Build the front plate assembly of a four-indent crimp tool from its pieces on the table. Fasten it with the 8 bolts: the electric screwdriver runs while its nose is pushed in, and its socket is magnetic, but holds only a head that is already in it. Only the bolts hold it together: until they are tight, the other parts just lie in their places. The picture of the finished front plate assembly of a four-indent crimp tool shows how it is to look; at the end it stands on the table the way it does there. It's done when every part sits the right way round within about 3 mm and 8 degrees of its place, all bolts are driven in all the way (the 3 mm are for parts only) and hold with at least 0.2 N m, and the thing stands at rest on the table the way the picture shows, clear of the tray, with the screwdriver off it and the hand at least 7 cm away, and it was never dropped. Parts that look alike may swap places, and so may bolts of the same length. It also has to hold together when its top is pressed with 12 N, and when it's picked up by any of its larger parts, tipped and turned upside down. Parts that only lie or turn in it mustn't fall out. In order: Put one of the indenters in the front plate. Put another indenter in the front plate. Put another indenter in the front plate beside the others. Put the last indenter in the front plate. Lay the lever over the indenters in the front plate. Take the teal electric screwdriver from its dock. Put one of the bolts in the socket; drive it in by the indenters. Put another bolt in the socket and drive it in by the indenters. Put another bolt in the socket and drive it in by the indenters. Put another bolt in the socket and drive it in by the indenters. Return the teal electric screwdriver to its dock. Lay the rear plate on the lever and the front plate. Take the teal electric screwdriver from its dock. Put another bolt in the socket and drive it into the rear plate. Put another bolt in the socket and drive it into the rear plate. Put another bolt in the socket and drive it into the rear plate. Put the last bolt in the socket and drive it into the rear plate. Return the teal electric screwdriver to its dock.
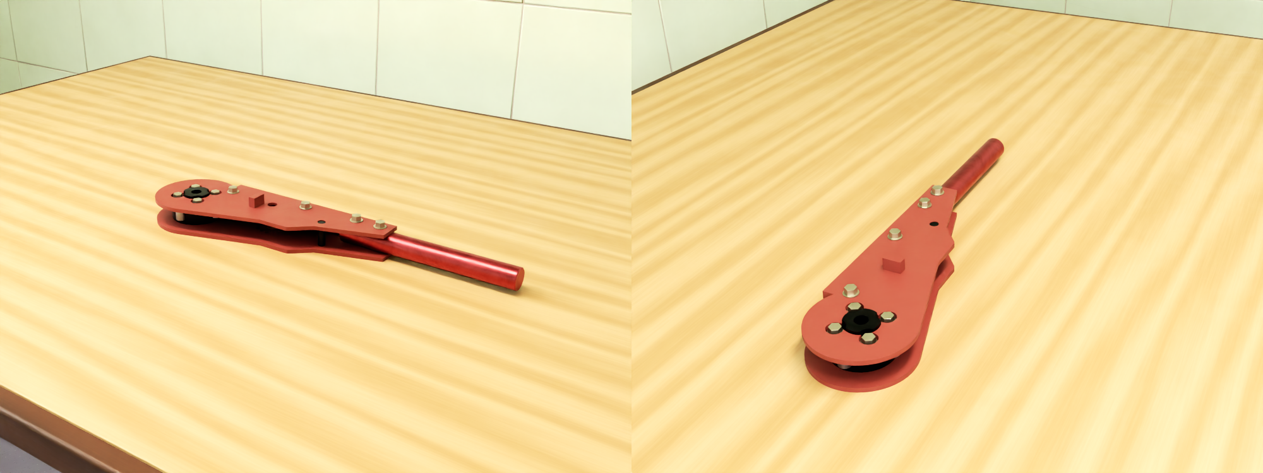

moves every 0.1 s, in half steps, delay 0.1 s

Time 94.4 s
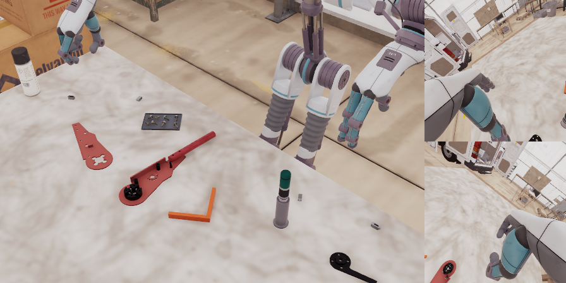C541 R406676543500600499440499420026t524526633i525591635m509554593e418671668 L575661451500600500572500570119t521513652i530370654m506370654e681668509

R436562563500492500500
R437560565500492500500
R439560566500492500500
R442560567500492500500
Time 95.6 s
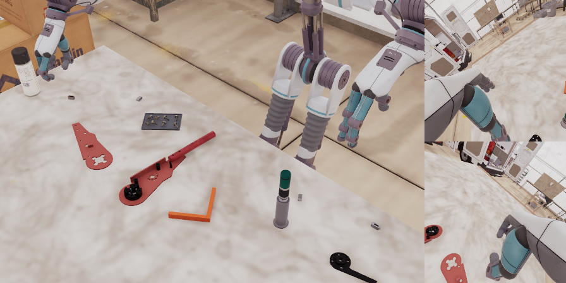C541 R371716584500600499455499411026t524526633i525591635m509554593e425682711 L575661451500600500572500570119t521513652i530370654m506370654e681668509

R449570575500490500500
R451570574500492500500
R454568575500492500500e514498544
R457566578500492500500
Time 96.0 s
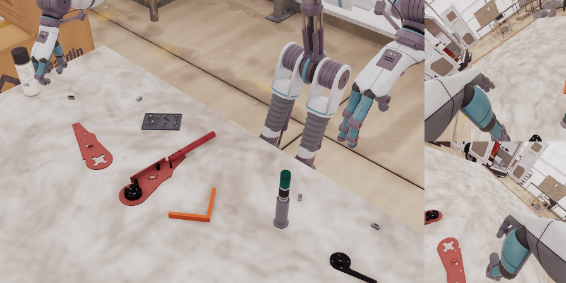C541 R361730599500600499461499408026t524526633i525591635m509554593e428683721 L575661451500600500572500570119t521514652i530370654m506370654e681668509

R460566581500492500500
R464566580500492500500
R466568579500492500500
R468568579500492500500
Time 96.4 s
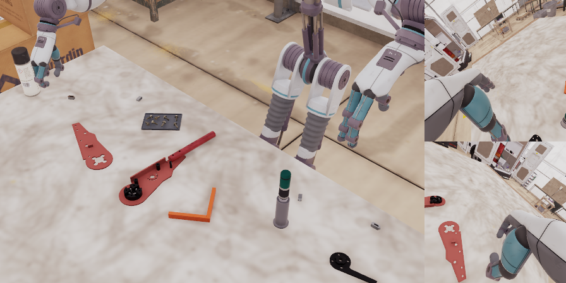C541 R353743616500600499466499406026t524526633i525591635m509554593e431684728 L575661451500600500572500570119t521513652i530370654m506370654e681668509

R471566582500492500500
R474566585500492500500
R481566584500494500500
R488564586500494500500
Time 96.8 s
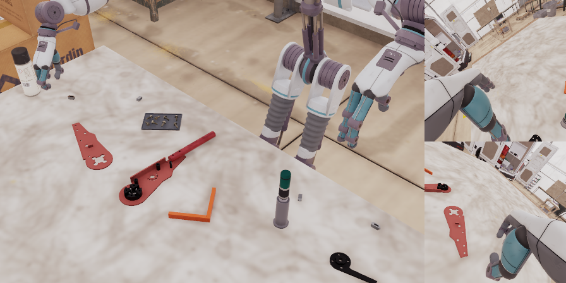C541 R348757633500600498472498404026t524526633i525591635m509554593e434685733 L575661451500600500572500570119t521513652i530370654m506370654e681668509

R493564588500492500500
R494564590501492502500e516500526
R495564589500492500500
R495562588500494500500
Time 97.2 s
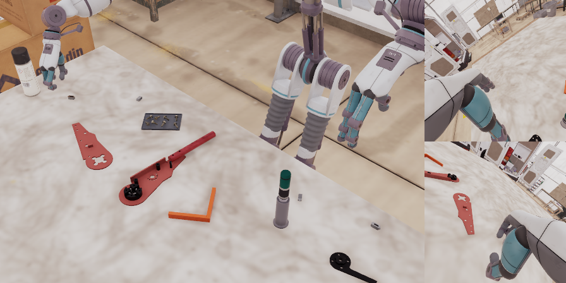C541 R346770651500600498477498403026t524526633i525591635m509554593e438686738 L575661451500600500572500570119t521514652i530370654m506370654e681668509

R498566586500494500500
R498566580500494500500
R499568560
R498566535502498499500
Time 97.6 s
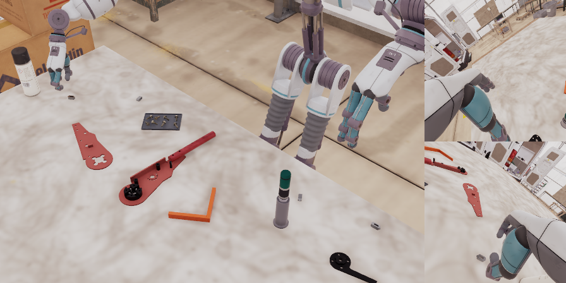C541 R345783667500600497481497402026t524526633i525591635m509554593e441691740 L575661451500600500572500570119t521513652i530370654m506370654e681668509

R499554513
R499536503
R500518500
hold
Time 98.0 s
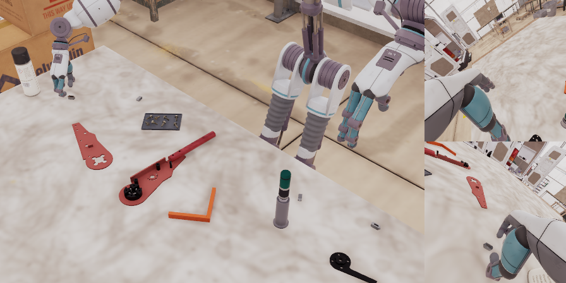C541 R345792668500600498481498402026t524526633i525591635m509554593e441696737 L575661451500600500572500570119t521513652i530370654m506370654e681668509

R500500500
hold
hold
hold
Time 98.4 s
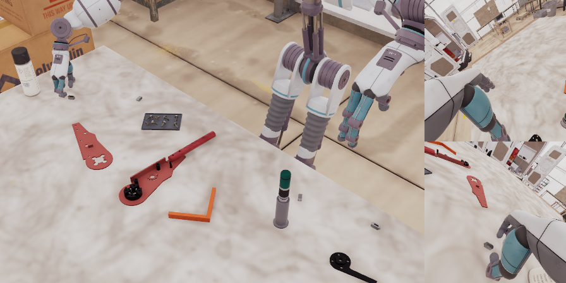C541 R345792669500600498481498402026t524526633i525591635m509554593e441696737 L575661451500600500572500570119t521514652i530370654m506370654e681668509

hold
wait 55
Rt500501500i500499500
R502502499498500494500m500500499
R501506497496502489500t500504499i500496499m500500497
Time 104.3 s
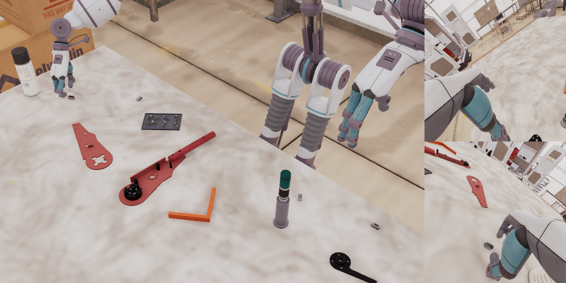C541 R345792669501600498481498402026t524526633i525590635m509554593e441696736 L575661451500600500572500570119t521514652i530370654m506370654e681668509

R502510495495506482500t501506499i501495499m500499496
R500510494493508477500t501505499m500500496
R502512495493506475500t500504499i500496499m500500496
R502512495493506475500t500502500m500500496
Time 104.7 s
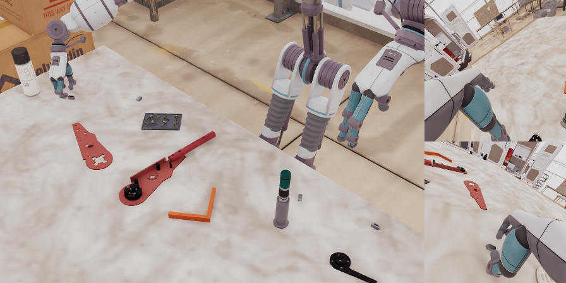C541 R346794667516598493477496403017t525532632i526585634m509554588e439701728 L575661451500600500572500570119t521514652i530370654m506370654e681668509

R503516497495504482500t500502500i500497500m500500496
R503518497498504490500t500503500i500497500m500500496
R504520499500502496500t500504500i500497500m500500496e493504481
R502516499t500504499i500497499m500500496
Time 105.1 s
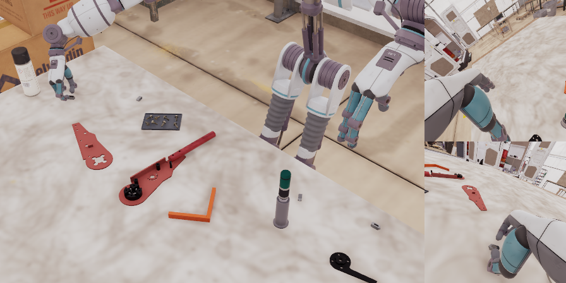C541 R347797666524596490474496404013t525535632i526582634m509554584e437704722 L575661451500600500572500570119t521513652i530370654m506370654e681668509

Rt500503499i500497499m500500496
Rt500503500i500497500m500501497
R500502500t500501500
Rt500502500i500498500m500501499
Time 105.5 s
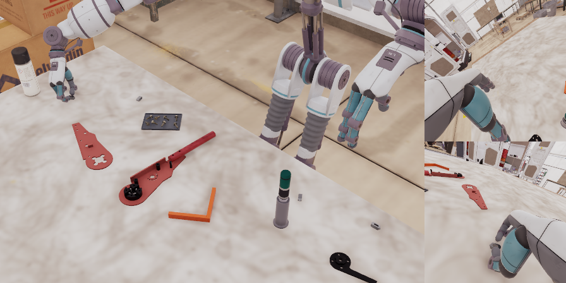C541 R347798666524596490474497404007t525539632i526578634m509555579e437704720 L575661451500600500572500570119t521513652i530370654m506370654e681668509

Rt500503500i500497500
Rt500503500
Rt500503500i500497500
Rt500503499i500497499
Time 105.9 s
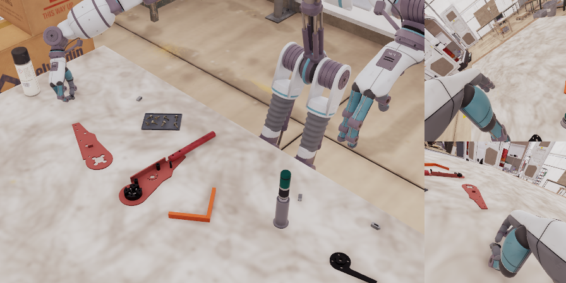C541 R348799666524596490474497404003t525542632i527575634m509556579e437704720 L575661451500600500572500570119t521513652i530370654m506370654e681668509

Rt500503499
Rt500503500i500497500
Ri500498500
Rt500503500i500497500
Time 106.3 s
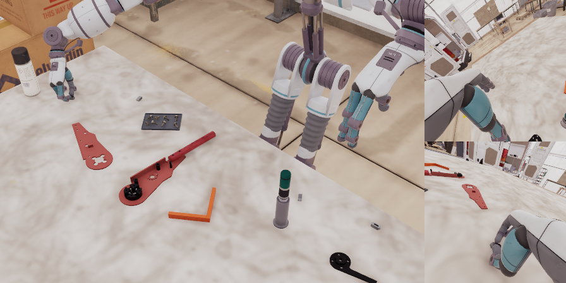C541 R348798666524596490474497404000t525545632i527573634m509556579e437704720 L575661451500600500572500570119t521513652i530370654m506370654e681668509

R500500500
Rt500504499i500496499
hold
hold
Ri501496498
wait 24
R500492500
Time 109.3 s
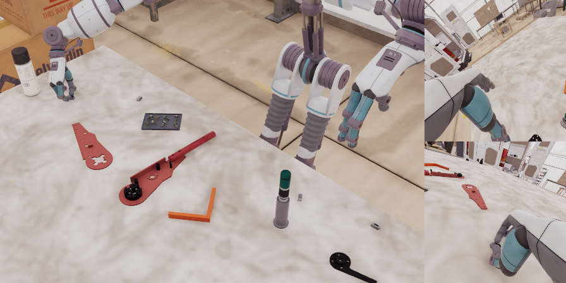C541 R348798666524596490474497404000t525545632i527572634m509556579e437704720 L575661451500600500572500570119t521513652i530370654m506370654e681668509

R500480500
R500458500t501504498
R502438499
R508424486500498500500
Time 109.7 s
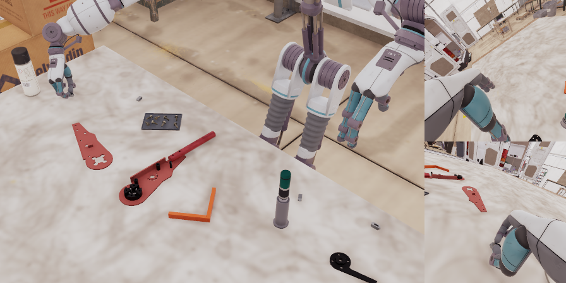C541 R348793666524597490474497404000t525545632i527572634m509556579e437702724 L575661451500600500572500570119t521514652i530370654m506370654e681668509

R517422466497494499500
R529442440497488499500
R540470419499486498500e494488502
R547492405499484498500
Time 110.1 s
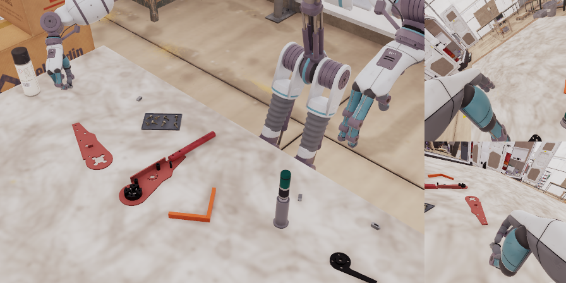C541 R352779658524597491479496402000t525545632i527572634m509556579e437695731 L575661451500600500572500570119t521513652i530370654m506370654e681668509

R551500404500482500500
R550500406498482501500
R553504407499484498500
R550504406499484498500e491516465
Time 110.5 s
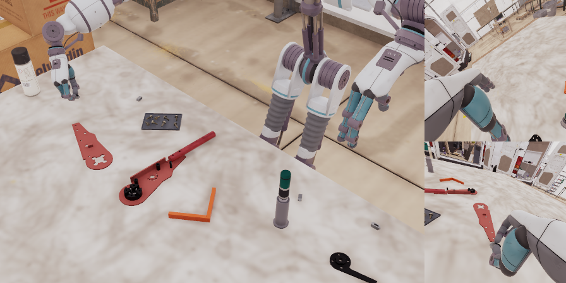C541 R364779637526596495492497400000t525545632i527572634m509556579e436698726 L575661451500600500572500570119t521513652i530370654m506370654e681668509

R549502402500484500500
R549502404498484501500
R552502405498482501500
R553502407499482498500
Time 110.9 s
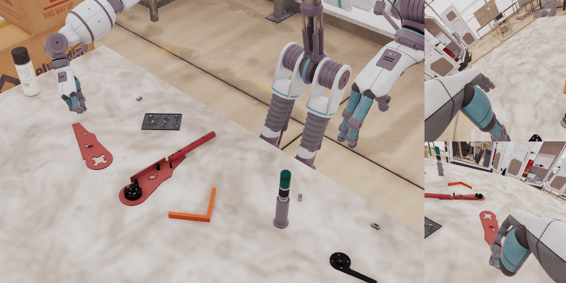C541 R374780617526597498504497400000t525545632i527572634m509556579e434702718 L575661451500600500572500570119t521513652i530370654m506370654e681668509

R551502404499484498500e491518442
R549502404500484500500
R547500403498484501500
R550504406500482500500
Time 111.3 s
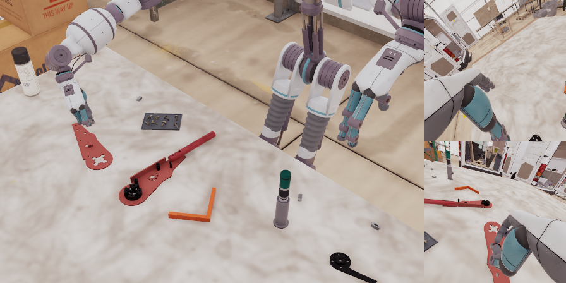C541 R385780598526596501516496401000t525545632i527572634m509556579e433706706 L575661451500600500572500570119t521513652i530370654m506370654e681667509

R550502406500482500500
R553500407500484500500e493512432
R554500407500484500500
R554500407500484500500
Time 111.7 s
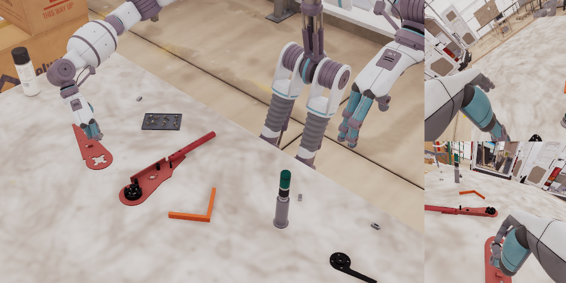C541 R394781582526596504526497404000t525545632i527572634m509556579e432709695 L575661451500600500572500570119t521513652i530370654m506370654e681667509

R553500403498484501500
R549502404498484501500
R550502406500482500500e505504411
R550502406500482500500
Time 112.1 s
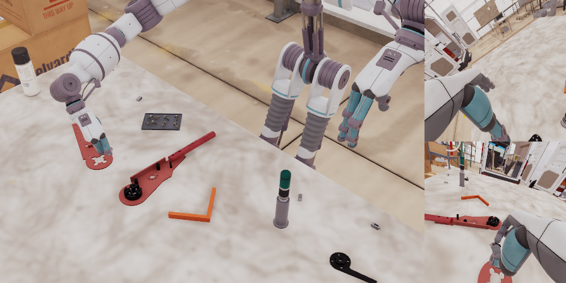C541 R406781560526596507539496408000t525545632i527572634m509556579e433712674 L575661451500600500572500570119t521513652i530370654m506370654e681667509

R547500405500484500500
R548502407500484500500
R547500405501484502500
R548500407499484503500e520490400
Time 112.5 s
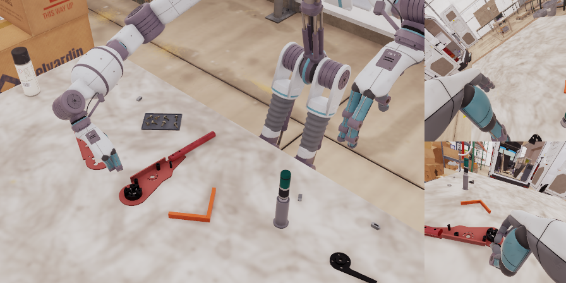C541 R416781541525596510550496413000t525545632i527572634m509556579e436712653 L575661451500600500572500570119t521513652i530370654m506370654e681667509

R550504412499484503500
R539514434498488501500
R526534460500492500500
R508542486
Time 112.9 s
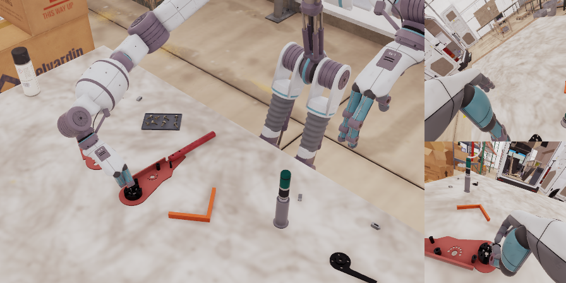C541 R424785527524596512557496418000t525545632i527572634m509556579e442711636 L575661450500600500572500570119t521513652i530370654m506370654e681667509

R502538495
R497524499
hold
hold
